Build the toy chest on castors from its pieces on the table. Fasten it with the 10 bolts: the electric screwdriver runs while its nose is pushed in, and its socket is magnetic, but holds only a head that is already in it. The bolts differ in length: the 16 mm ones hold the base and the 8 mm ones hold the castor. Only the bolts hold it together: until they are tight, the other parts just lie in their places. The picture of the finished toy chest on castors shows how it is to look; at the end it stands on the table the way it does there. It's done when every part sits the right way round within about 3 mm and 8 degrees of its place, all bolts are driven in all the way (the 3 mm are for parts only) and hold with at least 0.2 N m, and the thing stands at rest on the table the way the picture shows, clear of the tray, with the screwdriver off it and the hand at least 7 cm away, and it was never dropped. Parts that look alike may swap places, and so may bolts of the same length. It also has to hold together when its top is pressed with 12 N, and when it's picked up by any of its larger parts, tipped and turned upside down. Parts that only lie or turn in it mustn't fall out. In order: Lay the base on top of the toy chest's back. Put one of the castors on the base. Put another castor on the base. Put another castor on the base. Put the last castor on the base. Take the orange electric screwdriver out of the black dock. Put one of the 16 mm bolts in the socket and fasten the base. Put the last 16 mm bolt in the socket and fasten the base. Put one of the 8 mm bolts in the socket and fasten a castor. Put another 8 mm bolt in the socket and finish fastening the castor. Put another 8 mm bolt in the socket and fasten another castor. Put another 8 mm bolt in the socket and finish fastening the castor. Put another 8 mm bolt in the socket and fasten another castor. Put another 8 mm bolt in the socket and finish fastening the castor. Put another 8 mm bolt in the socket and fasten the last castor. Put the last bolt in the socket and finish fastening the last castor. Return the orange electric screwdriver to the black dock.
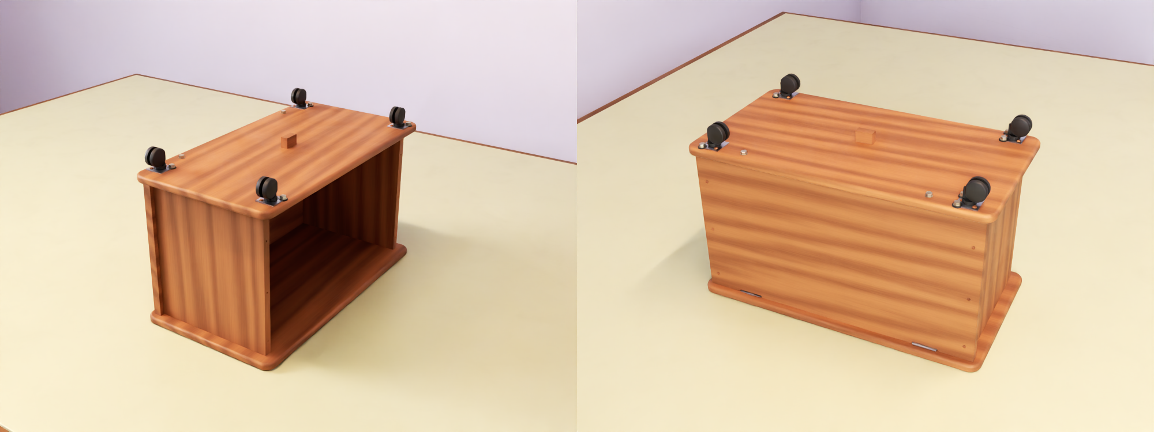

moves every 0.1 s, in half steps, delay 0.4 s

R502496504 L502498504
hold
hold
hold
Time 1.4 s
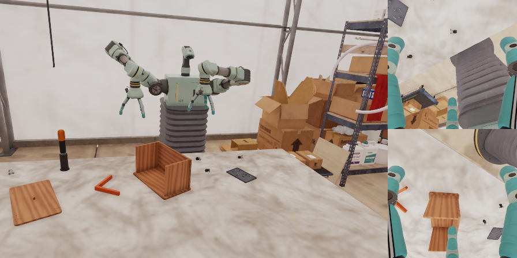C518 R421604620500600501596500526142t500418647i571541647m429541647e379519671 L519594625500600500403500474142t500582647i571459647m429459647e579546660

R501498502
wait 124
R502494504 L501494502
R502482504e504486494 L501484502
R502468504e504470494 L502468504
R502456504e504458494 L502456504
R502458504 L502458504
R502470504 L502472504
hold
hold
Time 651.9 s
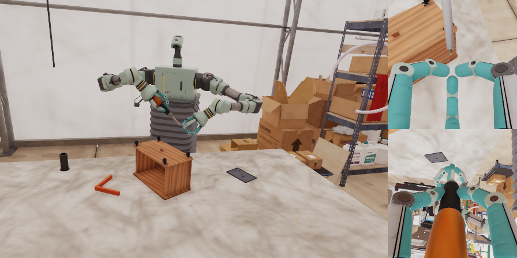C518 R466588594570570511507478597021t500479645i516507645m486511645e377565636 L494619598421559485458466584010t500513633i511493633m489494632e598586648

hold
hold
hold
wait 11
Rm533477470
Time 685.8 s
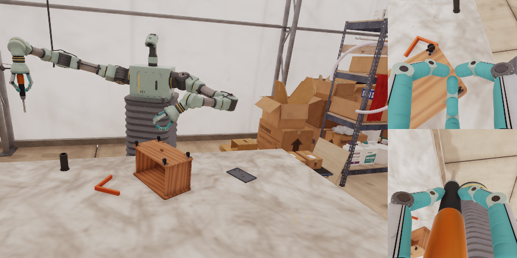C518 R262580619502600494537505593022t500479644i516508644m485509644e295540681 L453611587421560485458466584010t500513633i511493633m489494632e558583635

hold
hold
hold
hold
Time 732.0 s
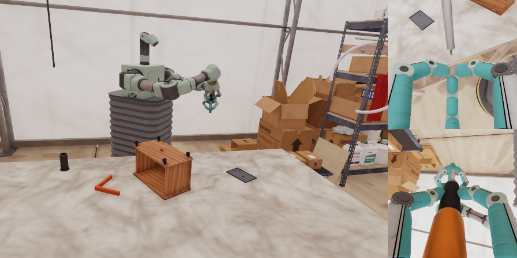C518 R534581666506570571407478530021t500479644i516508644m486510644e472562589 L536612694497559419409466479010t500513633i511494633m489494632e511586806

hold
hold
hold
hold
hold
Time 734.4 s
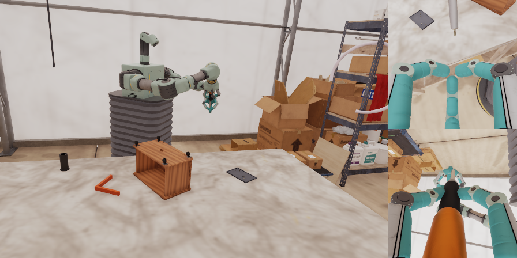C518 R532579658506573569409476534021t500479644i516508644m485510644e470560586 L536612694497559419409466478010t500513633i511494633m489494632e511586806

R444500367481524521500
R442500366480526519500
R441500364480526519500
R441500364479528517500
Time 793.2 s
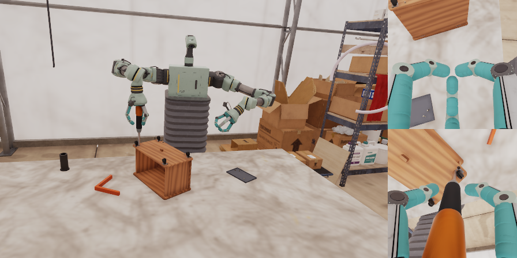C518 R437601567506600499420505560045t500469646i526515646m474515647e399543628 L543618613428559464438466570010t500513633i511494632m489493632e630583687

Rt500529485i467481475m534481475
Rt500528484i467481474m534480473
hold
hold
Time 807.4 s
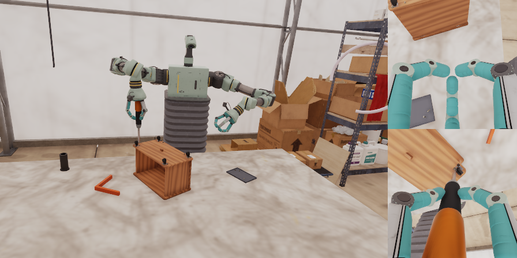C518 R436594567507600499421506560022t500479644i516508644m484510644e397539630 L542618613428560465437466570010t500513633i511494632m489493632e630583688

hold
hold
hold
hold
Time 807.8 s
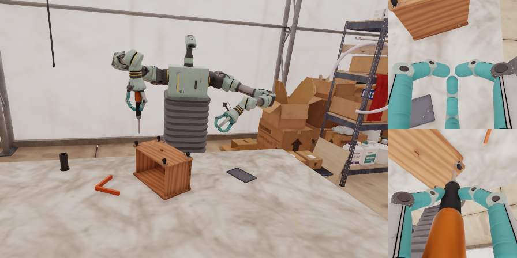C518 R436582567507600499420506560022t500479644i516508644m484510644e400532631 L542618613428559465437466570010t500513633i511494632m489493632e630583688

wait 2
B501496494
B503488479
B506476460
B507468446
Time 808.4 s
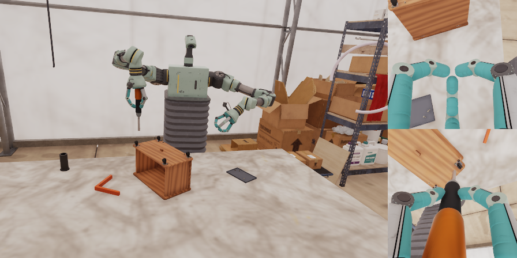C518 R436580567507600499420506560022t500479644i516508644m484510644e401531631 L542618613428559465437466570010t500513633i511494632m489493632e630583688

B508465442
B507469449
B506478465
B502490484
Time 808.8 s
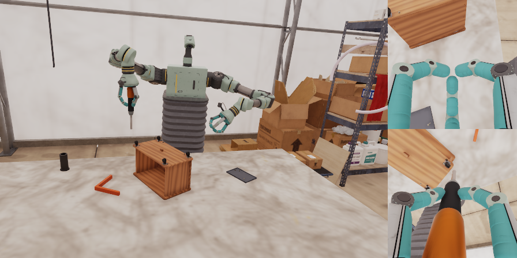C518 R421579570506600498425506566022t500479644i516508644m484510644e392531634 L530618608425559470443466575010t500513633i511494632m489493632e624583679

hold
hold
hold
hold
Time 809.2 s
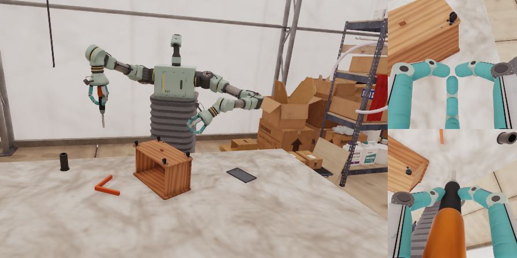C518 R387581576508600498434507575022t500479644i516508644m484510644e368531646 L500618600423560479452467581010t500513633i511494632m489493632e605583657

hold
hold
hold
hold
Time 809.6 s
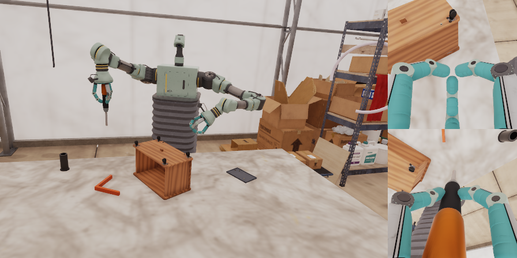C518 R392579577506600498434506574022t500479644i516508644m484510644e368530646 L505618601422559479453466581010t500513633i511494632m489493632e604583657

hold
hold
hold
hold
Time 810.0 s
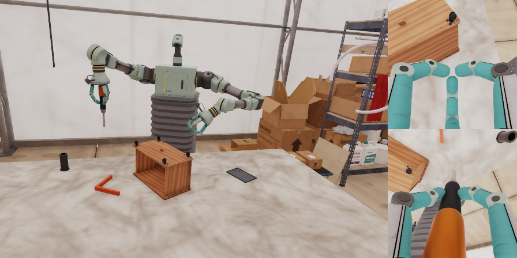C518 R389580577507600498434506575022t500479644i516508644m484510644e367531646 L502618600422560479452466581010t500513633i511494632m489493632e604583657

hold
hold
L505498502502498499500
L514504498506496498500
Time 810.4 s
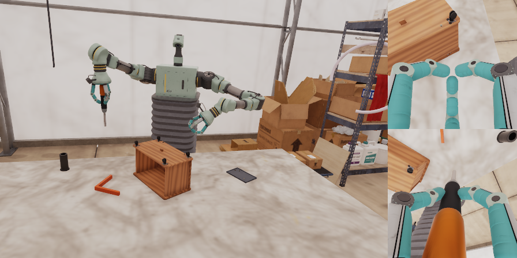C518 R390580577507600498434506575022t500479644i516508644m484510644e368531646 L503618600422559479452466581010t500513633i511494632m489493632e604583657

L530512494512492493500
L550526485521486487500
L571538479529478481500
L592550470538472476500
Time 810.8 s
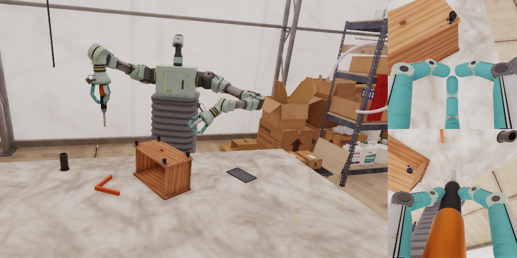C518 R390580577507600498434506575022t500479644i516508644m484510644e368531646 L503618601422560479452466581010t500513633i511494632m489493632e604583657

L605556467543466473500t500499500i499500500m501501500
L613560464544462471500
L617562464543458469500
L618564461541456468500
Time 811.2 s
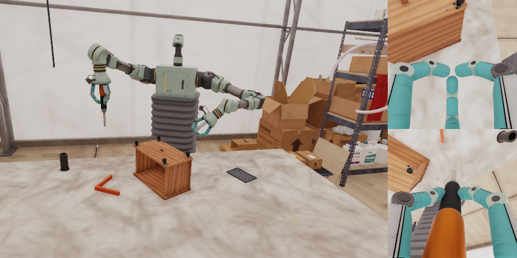C518 R390580577507600498434506575022t500479644i516508644m484510644e368531646 L511623598428566481444461573010t500513633i511494632m489493632e605582658

L618566460538454467500t500499500
L616564460536454466500i500501500
L616562460533452465500
L616564460530450464500
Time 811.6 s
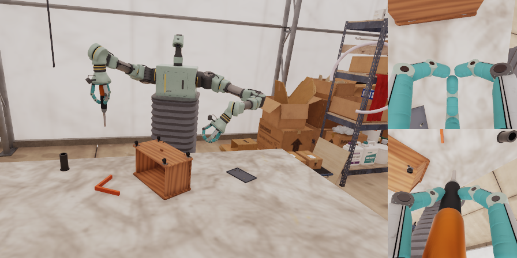C518 R390580577507600498434506575022t500479644i516508644m484510644e368531646 L528632593442580485426456551008t500512633i510494632m490494632e605580658

L616566462528448464500i499500500m501500500
L617568464526448463500
L615566465523448462500
L614566466519448462500
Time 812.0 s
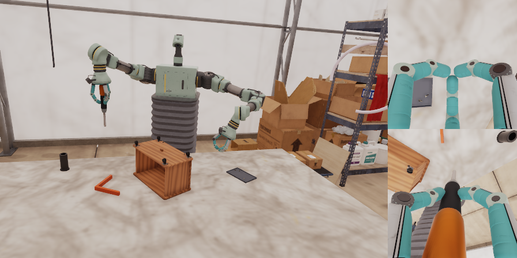C518 R390580577507600498434506575022t500479644i516508644m484510644e368531646 L546643586460591489410463523007t500511633i510494632m490494632e604579655

L604568468517452463500t500499499i499501499m501501499
L592570470512458467500t500499500i499501500m500501500
L572568476508466473500
L551564483505476481500
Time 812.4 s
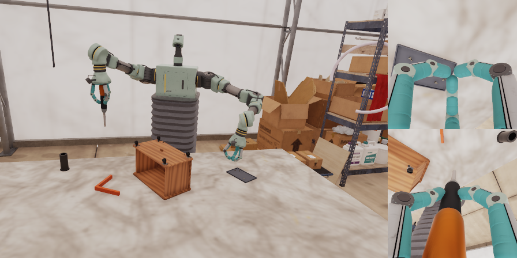C518 R390580577507600498434506575022t500479644i516508644m484510644e367531646 L564654581479598495403479493006t500511633i510494632m491494632e600580650

L530556490502486488500
L516544496
L506530500
L501514502499498498500
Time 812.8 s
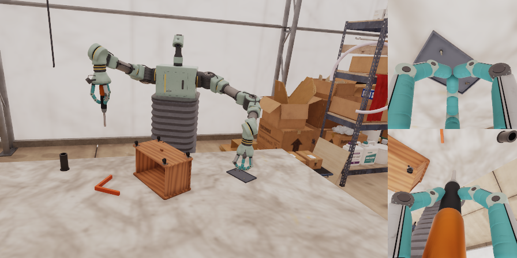C518 R390580577507600498434506575022t500479644i516508644m484510644e367531646 L579665576496600499404496471005t500510633i509495632m491495632e594583644

hold
hold
Ri467482472
hold
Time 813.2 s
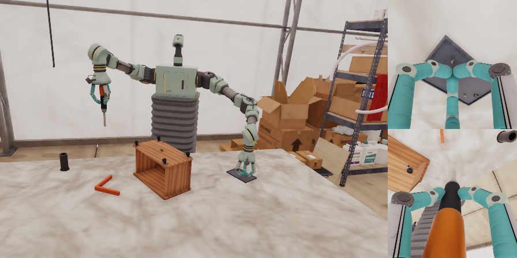C518 R390580577507600498434506575022t500479644i516508644m484510644e367531646 L582672575499600500406499467005t500510633i509495632m491495632e589587641

Rt500527484
hold
hold
L499500503
L499504503500502500500
